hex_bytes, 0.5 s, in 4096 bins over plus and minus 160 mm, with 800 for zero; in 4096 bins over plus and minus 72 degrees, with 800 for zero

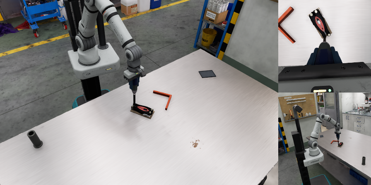R -14 792 862, 1 100 -1, -77 0 -63, 34. Base. Camera 979, 1 70 71, 100 -2 0

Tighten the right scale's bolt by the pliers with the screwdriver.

7FD7FF87F800800800FFF800800800
